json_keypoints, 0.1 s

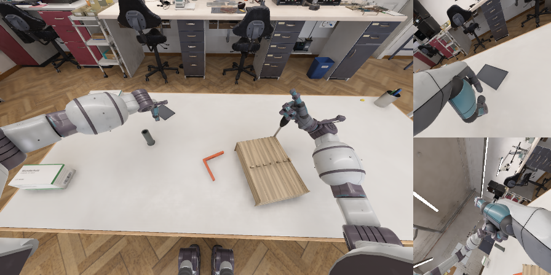R 598 -310 302, -42 87 27, 90 39 17, 0, tips 86 116 98, 31 45 89, 7 37 75. L 777 325 84, 0 -1 -100, -93 -37 0, 2, tips 24 -42 134, 27 -74 136, 9 -55 93. Base. Camera 165 2 714, 59 1 -81, 2 -100 0
{"right": {"points": [649.1, -413.8, 269.9, 589.2, -313.8, 300.2, 607.3, -306.0, 303.6], "thumb": [86.1, 116.3, 98.0], "index": [30.8, 44.7, 88.7], "middle": [7.0, 37.3, 75.1]}, "left": {"points": [776.5, 326.2, 204.4, 766.4, 321.3, 84.4, 786.9, 329.3, 84.4], "thumb": [24.2, -42.2, 133.5], "index": [26.6, -74.4, 135.6], "middle": [8.7, -54.8, 93.3]}, "base": [0.0, 0.0, 0.000]}

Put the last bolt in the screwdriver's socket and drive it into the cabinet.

{"right": {"points": [649.3, -413.6, 264.3, 590.1, -313.9, 297.1, 608.2, -306.2, 300.2], "thumb": [83.0, 118.4, 98.7], "index": [31.0, 45.6, 83.5], "middle": [7.7, 41.0, 72.5]}, "left": {"points": [777.1, 325.8, 204.0, 766.8, 320.9, 84.1, 787.5, 329.1, 84.0], "thumb": [24.2, -41.8, 133.8], "index": [27.1, -74.0, 135.5]}, "base": [-0.1, -0.2, 0.000]}
